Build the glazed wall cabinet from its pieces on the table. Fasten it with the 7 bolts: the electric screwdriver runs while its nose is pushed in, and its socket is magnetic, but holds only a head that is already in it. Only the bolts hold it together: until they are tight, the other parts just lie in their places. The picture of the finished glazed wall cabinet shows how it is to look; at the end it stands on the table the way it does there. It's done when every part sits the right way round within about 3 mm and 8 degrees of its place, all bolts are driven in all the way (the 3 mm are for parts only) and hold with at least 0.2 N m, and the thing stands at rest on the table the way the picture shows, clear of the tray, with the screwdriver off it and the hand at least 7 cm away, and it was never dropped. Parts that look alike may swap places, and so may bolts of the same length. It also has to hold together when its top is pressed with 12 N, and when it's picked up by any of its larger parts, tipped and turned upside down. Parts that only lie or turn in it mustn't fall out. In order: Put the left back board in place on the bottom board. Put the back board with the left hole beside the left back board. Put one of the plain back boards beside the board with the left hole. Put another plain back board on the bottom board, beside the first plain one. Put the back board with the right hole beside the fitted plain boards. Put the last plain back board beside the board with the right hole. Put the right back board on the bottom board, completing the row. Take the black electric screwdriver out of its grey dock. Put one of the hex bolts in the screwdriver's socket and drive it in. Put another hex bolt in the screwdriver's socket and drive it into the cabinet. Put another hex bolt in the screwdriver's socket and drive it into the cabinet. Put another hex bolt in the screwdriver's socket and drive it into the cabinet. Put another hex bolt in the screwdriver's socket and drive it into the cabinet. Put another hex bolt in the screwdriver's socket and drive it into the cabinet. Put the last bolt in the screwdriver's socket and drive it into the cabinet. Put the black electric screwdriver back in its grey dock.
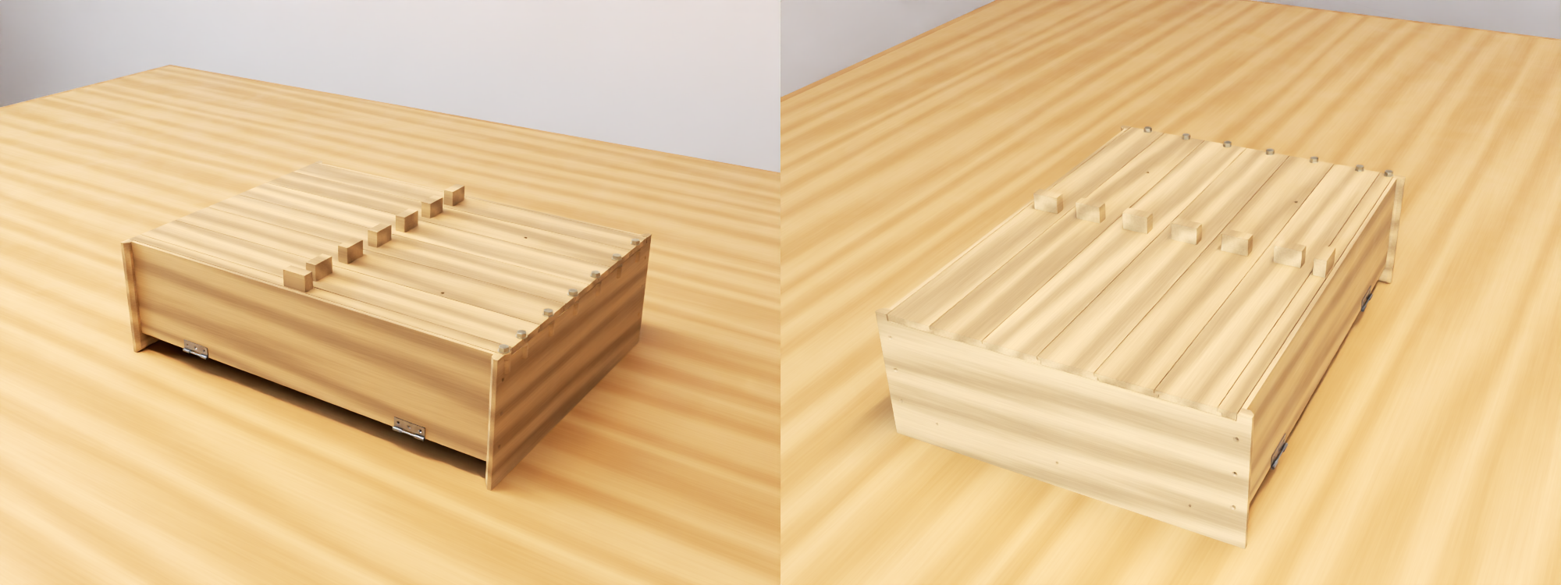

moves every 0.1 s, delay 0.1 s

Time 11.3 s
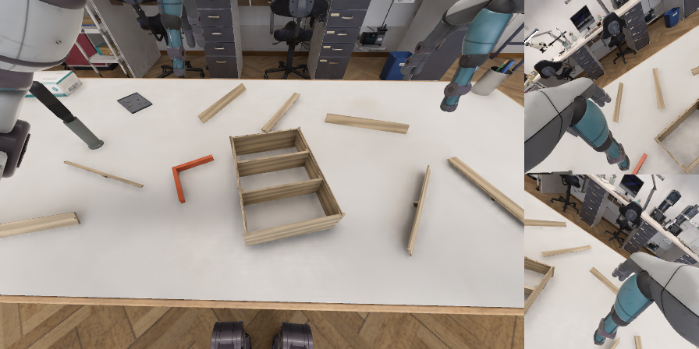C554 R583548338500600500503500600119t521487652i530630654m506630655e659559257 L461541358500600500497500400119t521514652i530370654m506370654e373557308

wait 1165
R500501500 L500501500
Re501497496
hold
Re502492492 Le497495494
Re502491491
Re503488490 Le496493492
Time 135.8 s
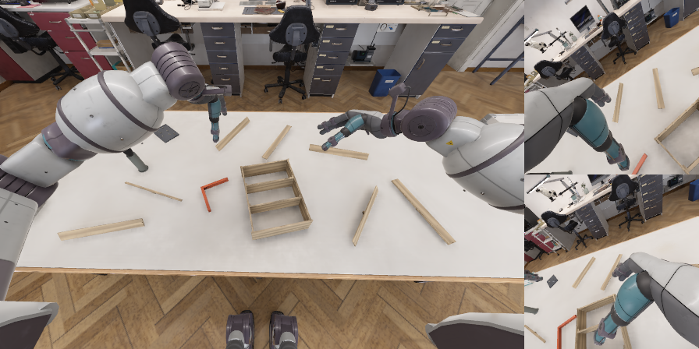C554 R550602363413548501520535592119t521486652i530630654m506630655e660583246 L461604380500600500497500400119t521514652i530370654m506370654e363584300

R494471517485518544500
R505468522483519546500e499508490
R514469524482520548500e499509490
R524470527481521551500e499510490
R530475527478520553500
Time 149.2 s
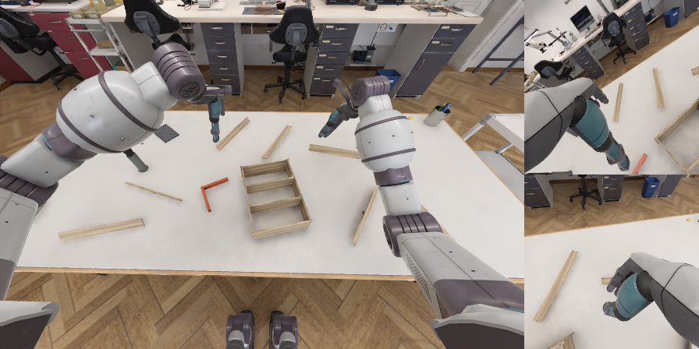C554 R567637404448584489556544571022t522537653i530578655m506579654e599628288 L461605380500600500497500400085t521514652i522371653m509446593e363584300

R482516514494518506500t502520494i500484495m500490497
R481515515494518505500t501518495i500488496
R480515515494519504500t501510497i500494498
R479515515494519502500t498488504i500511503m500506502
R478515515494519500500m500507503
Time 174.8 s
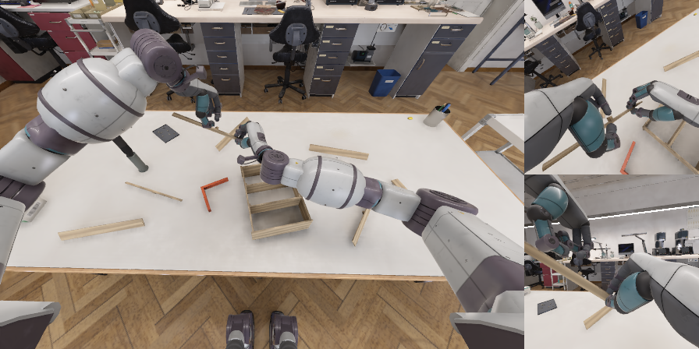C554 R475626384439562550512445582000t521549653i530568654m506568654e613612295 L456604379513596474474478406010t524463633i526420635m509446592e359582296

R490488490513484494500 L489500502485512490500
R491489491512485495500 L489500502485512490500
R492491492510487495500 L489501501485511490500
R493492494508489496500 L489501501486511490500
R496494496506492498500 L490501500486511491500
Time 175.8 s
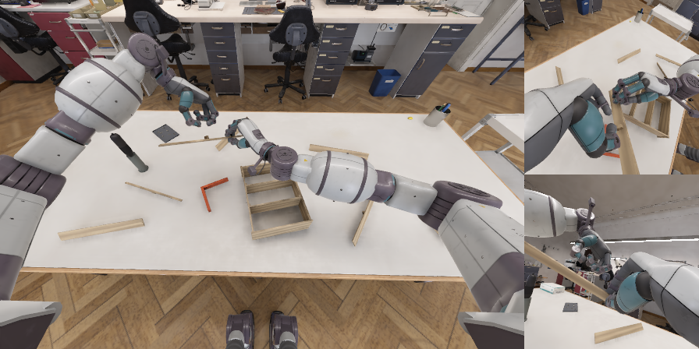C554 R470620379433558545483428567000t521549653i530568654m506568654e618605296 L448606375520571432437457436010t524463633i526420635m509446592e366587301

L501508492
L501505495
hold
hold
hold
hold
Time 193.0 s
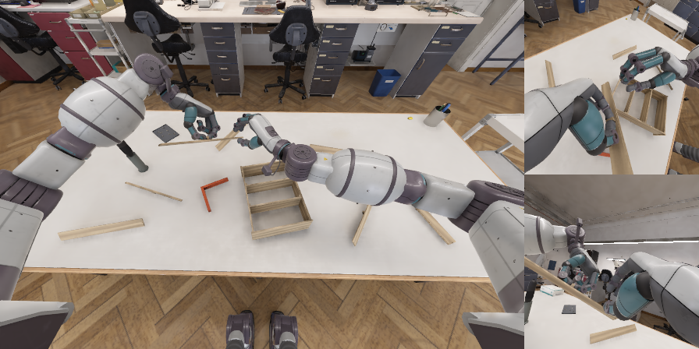C554 R481611372433559546484428568021t521537653i530578654m506578655e630597290 L451614368522570432437457435000t524456633i528433635m509444579e363591295

R526503506496508496500e514482497 L510497490506493504500
R536505508494510495500 L515497487507491506500
R546505511492513493500 L519497484509488507500
R552507513491515492500e522472493 L521501482510486508500
R555507514490516491500 L523503481511485509500
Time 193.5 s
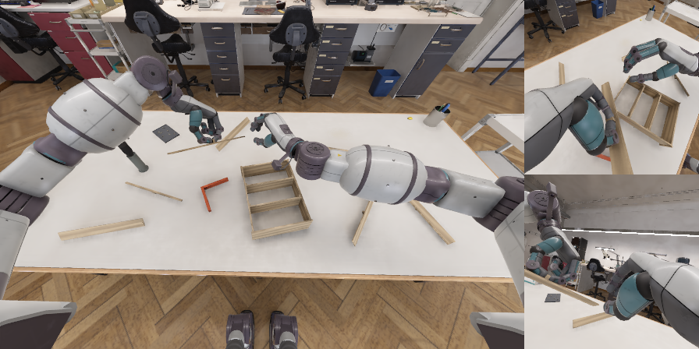C554 R500614377447569550491437578021t521537653i530578654m506578655e638587287 L458613362524581446453461421000t524456633i528433635m509444579e357589289

R555508514490516491500e518472493 L523506480511485509500
R554507516490516491500 L523510481511486510500
R554507517490515491500e513477494 L523514481511486510500
R554509517490515491500 L524519481511486509500
R556508517489514492500e511479495 L524521482511486509500
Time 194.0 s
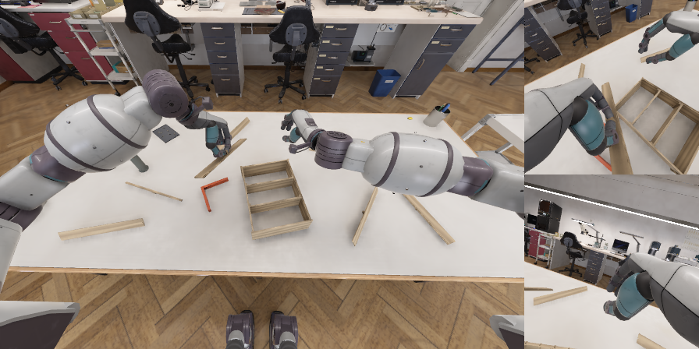C554 R529619384471583548505452587021t521537653i530578654m506578655e646576283 L470619353521593469481473406000t524456633i528433635m509444579e357591288

R556508515488513493500 L523525482511486509500e516518508
R557506515487512494500 L523528483511485510500
R556508516486511494500e508480494 L523532482511485510500
R555509517485511495500 L524536481511486510500t501496499
R555508518485511495500 L523539482511486510500
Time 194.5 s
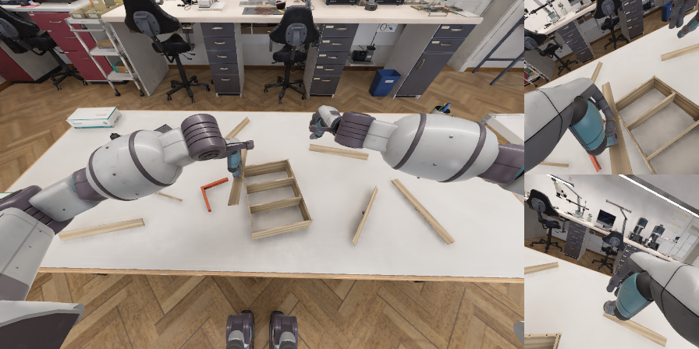C554 R558623392488594532520471594021t521537653i530578654m506579655e651566280 L480634346512599492509491401000t524456633i528433635m509444579e368604292

R555509517485510496500e504485500 L522541483510487509500
R555508517486510496500 L518540486508489508500
R554508516486510496500 L514537489506492507500e526524501
R548507515487509496500 L508530494503495505500
R541506514489507496500 L504524497
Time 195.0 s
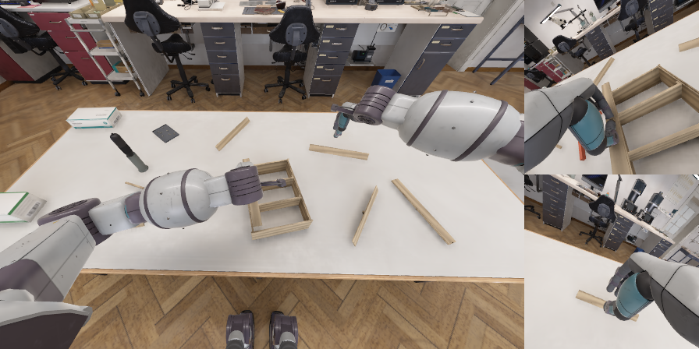C554 R585628398497600509535493593021t521537653i530578654m506579655e652561280 L488652340501600506526505404000t525457633i528433635m509444579e382618292

R530506510492506497500 L501517498500499501500
R520503506495504498500 L500510499
R510500503498502498500
hold
hold
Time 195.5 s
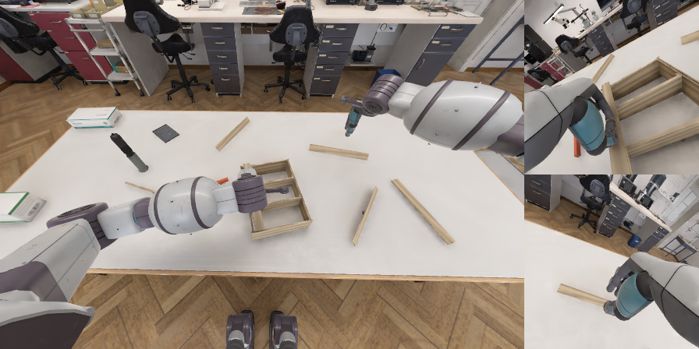C554 R595630401500600500540500591021t521537653i530578654m506579655e651560282 L488657339500600506527506404000t525457633i528433635m509444579e383620291

hold
L500501500
hold
hold
hold
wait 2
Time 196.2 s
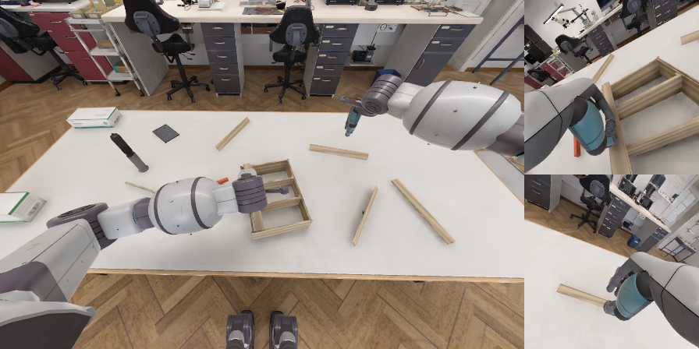C554 R594630401500600500540500592021t521537653i530578654m506579655e651560282 L488657339500600506527505404000t525457633i528433635m509444579e383620290

hold
hold
hold
hold
hold
hold
Lt500495498
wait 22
Lt501495498
hold
hold
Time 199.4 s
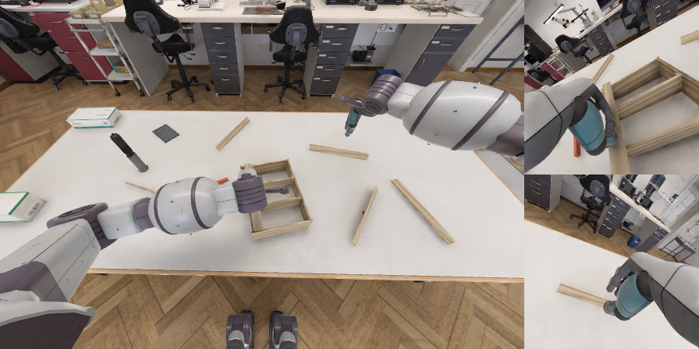C554 R594630401500600500540500591021t521537653i530578654m506579655e651560282 L488657339500600506527505404000t524457633i528433635m509444579e383620290

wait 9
L499501501
L499503501501500500500
L498505501
L499507500501500501500
L499507500501500501500
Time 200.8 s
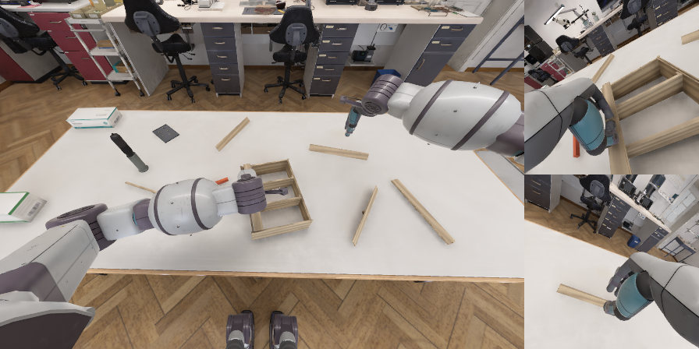C554 R594630401500600500540500592021t521537653i530578654m506579655e651560282 L488659340499600507527507404000t524457633i528433635m509444579e382620290

L500507500e499500500
Re500496501
L500502501
hold
hold
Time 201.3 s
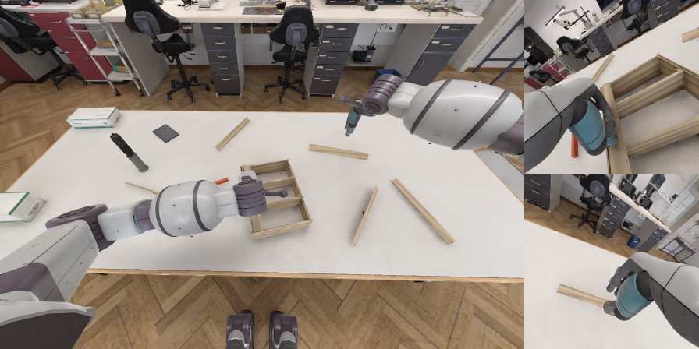C554 R595629401500600500540500592021t521537653i530578654m506579655e651559282 L488661340499600507527507404000t524457633i528433635m509444579e382620290

hold
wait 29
L498501500
L497501500
L497501499
L497500499
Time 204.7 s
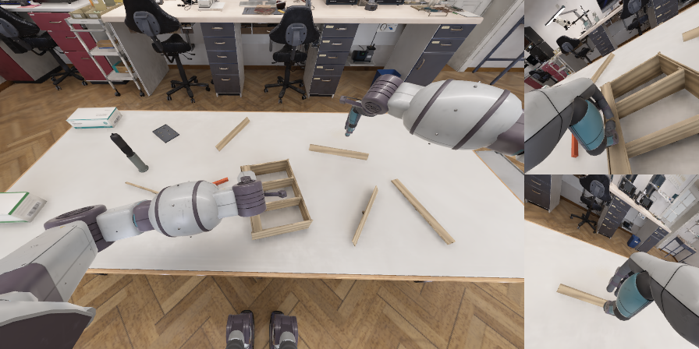C554 R594630401500600500540500592021t521537653i530578654m506579655e651559282 L487661340499600507527507404000t524457633i528433635m509444579e381620289

hold
hold
hold
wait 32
Lt501498499i501503498
Lt500499500i500501500
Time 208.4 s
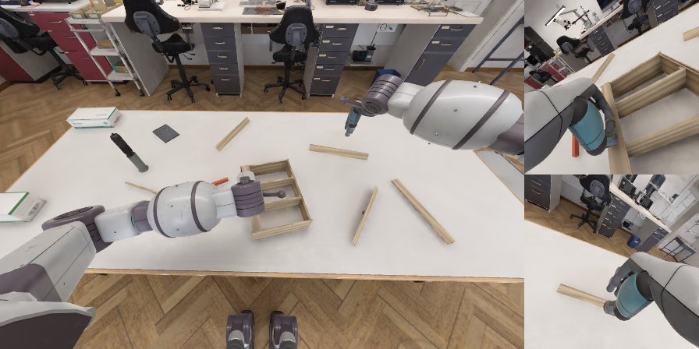C554 R594630401500600500540500592021t521537653i530578654m506579655e651559282 L486661340499600507527507404000t524457633i528433635m509444579e381620289

Lt500501500i500499500
hold
Lt500501500i500499500
Lt500501500i500499500
Lt500503500i499497500
hold
Lt500501500m500501502
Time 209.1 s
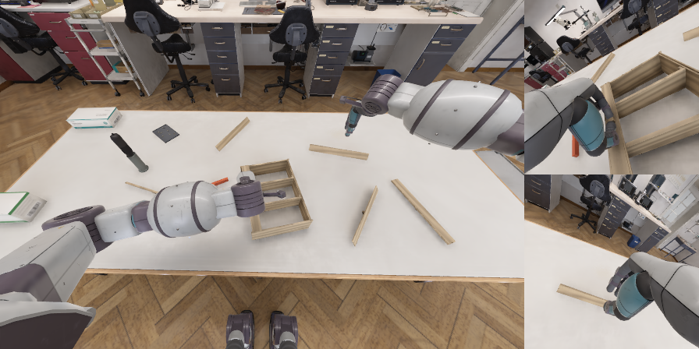C554 R594630401500600500540500591021t521537653i530578654m506579655e651559282 L487661340499600507527507404002t524460633i527430635m509444579e381620289

Lt500499500i500497500m500501507
L500499500t500501500i499496500m500500507
L500497500t500504500i499493500m500500507
L500493500i499494500m500500507
L500486499t500502500m500501506
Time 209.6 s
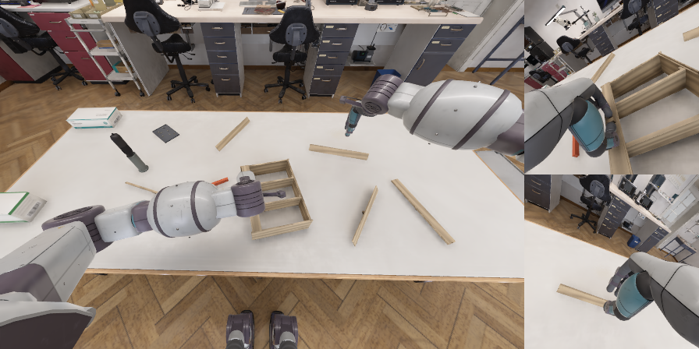C554 R594630401500600500540500592021t521537653i530578654m506579655e651559282 L487660340499600507527507404008t524462633i526423636m509445587e381619289

L500478499
L500471500e502492511
L500472500m500500501
L500477500
L500486500
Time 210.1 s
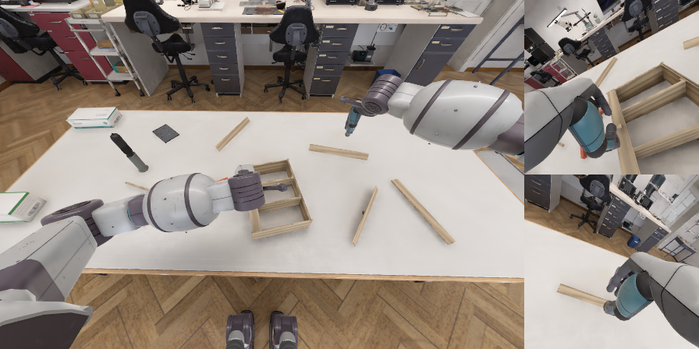C554 R594629401500600500540500591021t521537653i530578654m506579655e651559282 L486648339499600508527508404010t524463633i526421636m509446593e382617293

L500493500
hold
hold
hold
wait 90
B496500500
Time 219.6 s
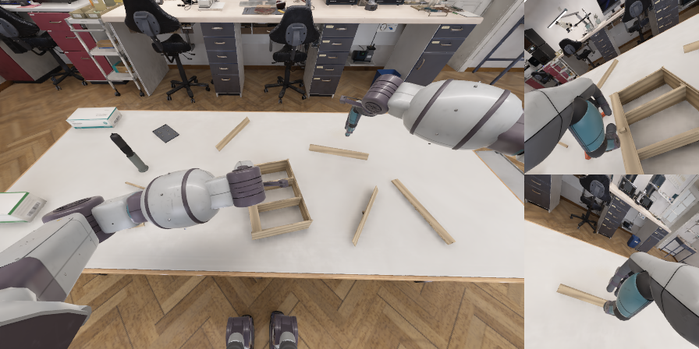C554 R594629401500600500540500592021t521537653i530578654m506579655e651559282 L486646339499600507527507404010t524463633i526421636m509445593e382616293

B485500500
B469500500
B455500500
R500494493 B451500500
B457500500
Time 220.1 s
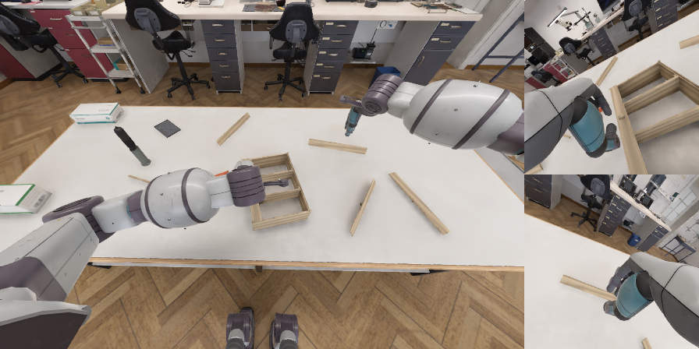C554 R594629401500600500540500591021t521537653i530578654m506579655e651559282 L486646339499600507527507404010t524463633i526421636m509445593e382616294

B472500500
hold
hold
hold
hold
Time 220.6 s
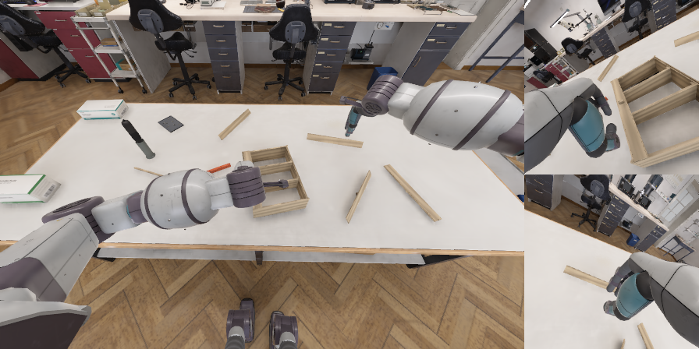C554 R594630400500600500540500592021t521537653i530578654m506579655e651559281 L486646339499600507527507404010t524463633i526421636m509445593e382616292

R500496496500500500500
hold
hold
hold
hold
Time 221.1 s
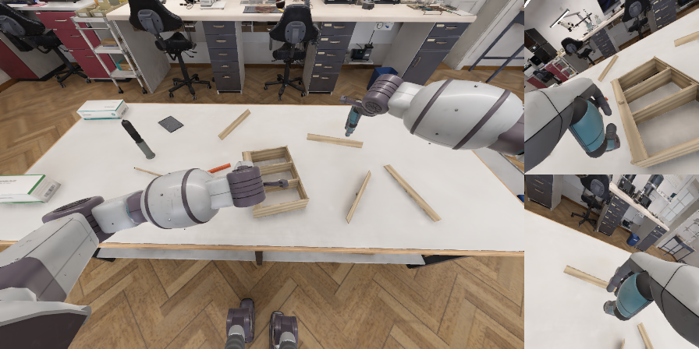C554 R594629400500600500540500592021t521537653i530578654m506579655e651559282 L486646339499600507527507404010t524463633i526421636m509445593e382616293

hold
hold
hold
hold
hold
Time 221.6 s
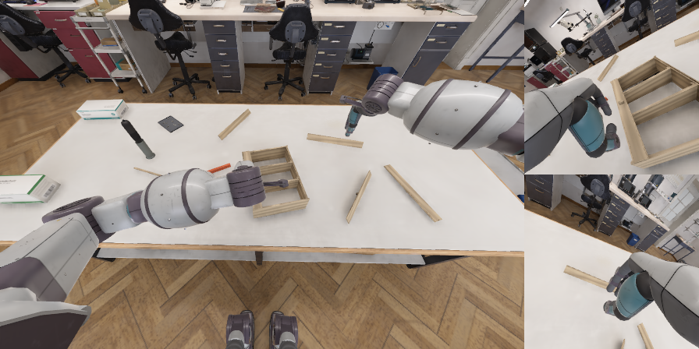C554 R594629401500600500540500592021t521537653i530578654m506579655e651559282 L486646339499600507527507404010t524463633i526421636m509445593e382616294

hold
hold
hold
hold
hold
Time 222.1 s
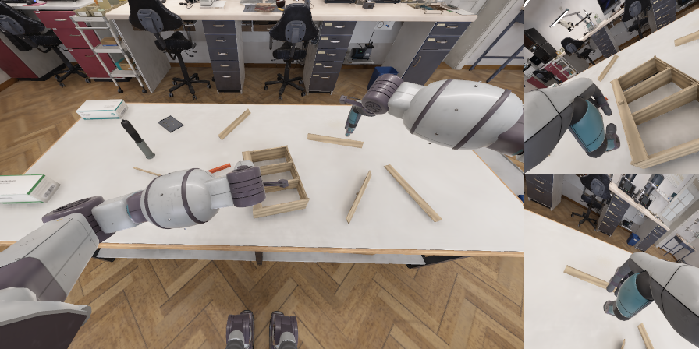C554 R594629400500600500540500592021t521537653i530578654m506579655e651559282 L486646339499600507527507404010t524463633i526421636m509445593e382616293

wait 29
Rt500502500i500501501m500499500
R505499501499501501500
R511498503497503502500t500506499i499498500m500498500
R522496505495506503500t500501500m500499500
R531496506493509505500i500498500
R542497505491512507500
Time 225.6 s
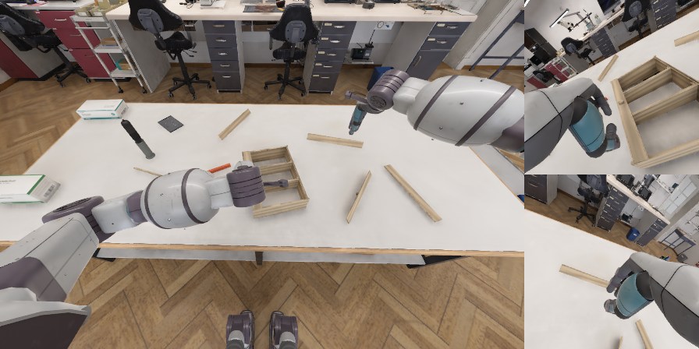C554 R602628402496600494547507588017t521540653i530577655m506577655e651558282 L486646339499600507527507404010t524463633i526421636m509445593e382616293

R549499503489513508500e502494499
R553501499488514508500
R554502494488514508500
R553508488489514508500
R551513483490515508500e505500492
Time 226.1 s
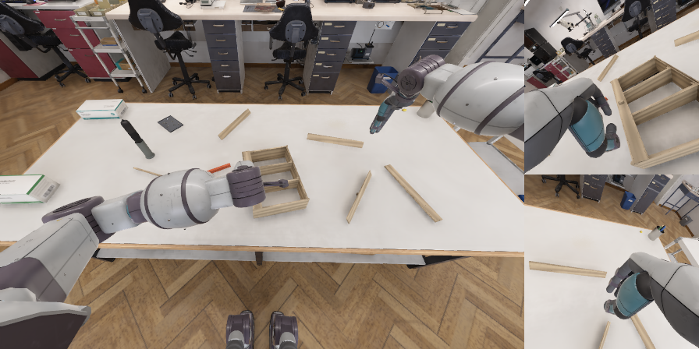C554 R627629399478595478563531571017t521540653i530577655m506577655e653557280 L486645339499600507527507404010t524463633i526421636m509445593e382616293

R549519478490514508500
R547520475492514508500
R546524470493513507500
R544525469495513507500
R542526467496512507500
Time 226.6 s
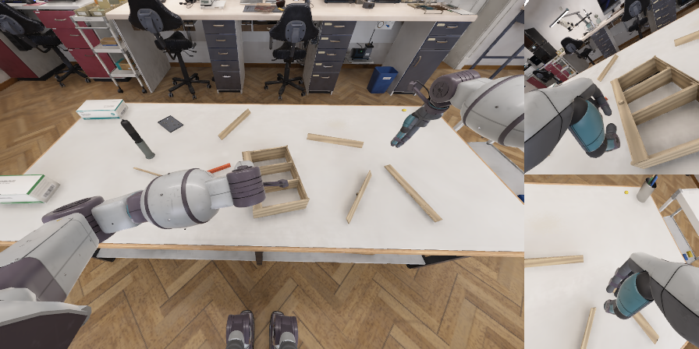C554 R649639386459587473572549550017t521540653i530577655m506577655e657559272 L486646339499600507527507404010t524463633i526421636m509445593e382616293

R541529465496512507500e511503477
R538531465496511506500
R536531466497510506500
R533532465497510506500
R532532465497510505500
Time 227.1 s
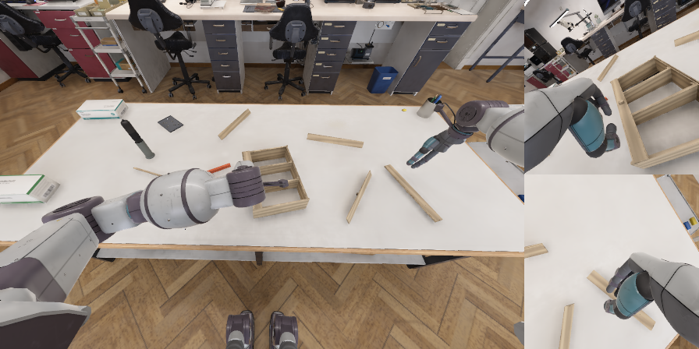C554 R667654368444580477573560532017t521540653i530577655m506577655e661562261 L486645339499600507527507404010t524463633i526421636m509445593e382616293

R528532467497509504500
R523531472498507504500
R516527480498505503500
R510523487
R503516494
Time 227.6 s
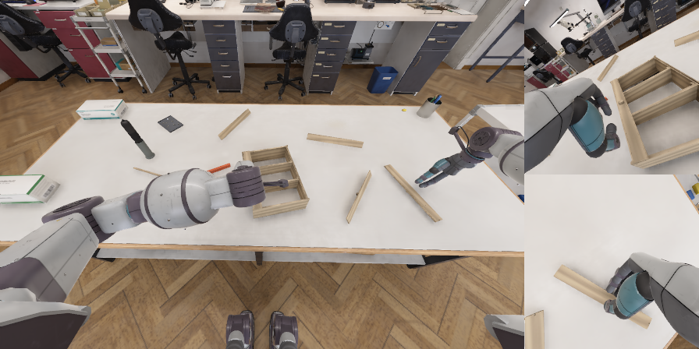C554 R676668356437575481572566522017t521540653i530577655m506577655e662566257 L486645339499600507527507404010t524463633i526421636m509445593e382616293

R501510497
R500505500
hold
hold
R500500500500501500500
hold
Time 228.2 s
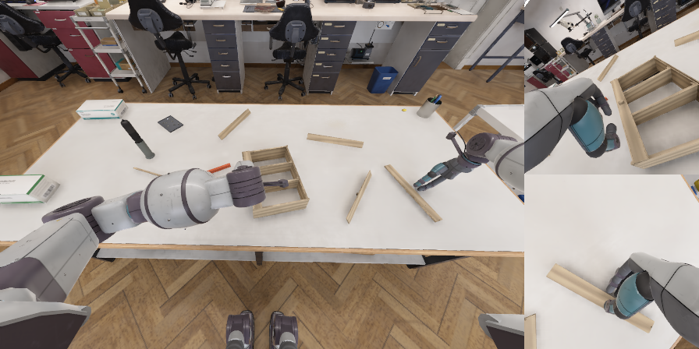C554 R677671355437575481572566522017t521540653i530577655m506577655e662567257 L486645339499600507527507404010t524463633i526421636m509445593e382616293

hold
hold
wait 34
R500504500e499499503
R500510500
R500510500
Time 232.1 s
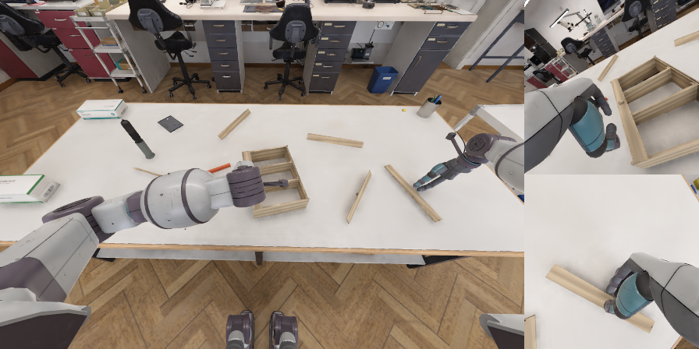C554 R677673356437575482572566521017t521540653i530577655m506577655e661567258 L486645339499600507527507404010t524463633i526421636m509445593e382616294

R500508499
R498502499
R494500498
R492497498
R492495498
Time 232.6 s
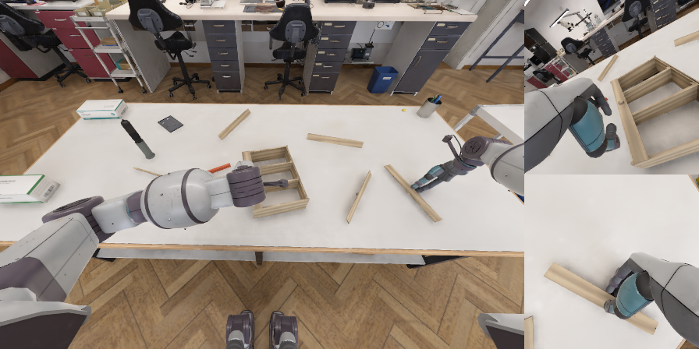C554 R675674355437575481572566521017t521540653i530577655m506577655e661567257 L486646339499600507527507404010t524463633i526421636m509445593e382616293

R493493498
R494493498
R494492498
R494493498
R495496499
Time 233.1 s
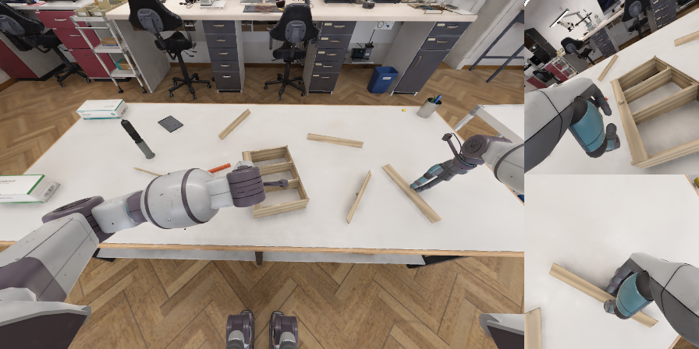C554 R672671354437576482573565521017t521540653i530577655m506577655e663565254 L486646339499600507527507404010t524463633i526421636m509445593e382616293

hold
R500500500
hold
hold
hold
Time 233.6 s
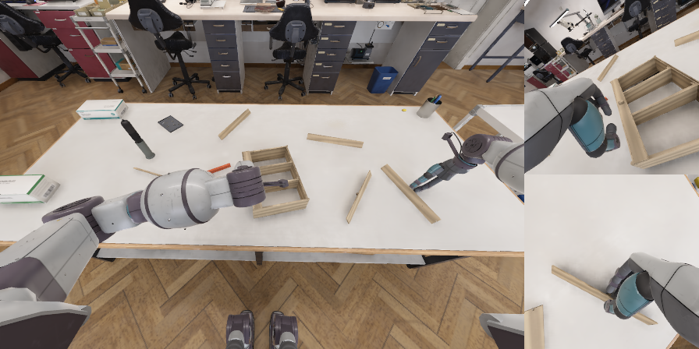C554 R671670354437575481572566521017t521540653i530577655m506577655e663565254 L486646339499600507527507404010t524463633i526421636m509445593e382616293

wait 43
R501498501
R503496502
R504494508
R503494516500499500500
R499496527
R493498535
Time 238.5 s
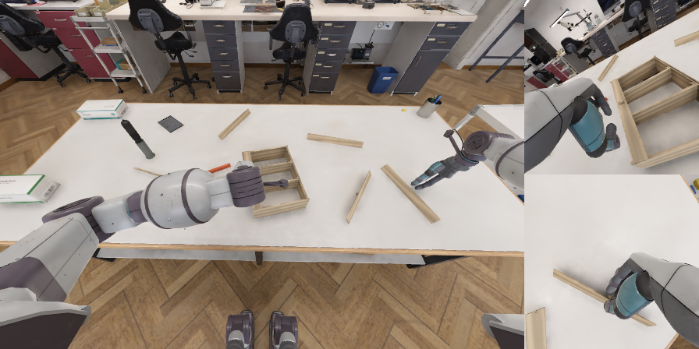C554 R673668358437575481572566522017t521540653i530577655m506577655e661567259 L486646339499600507527507404010t524463633i526421636m509445593e382616294

R489501539e482509537
R487502539500499499500
R487505531
R487509520
R489512508
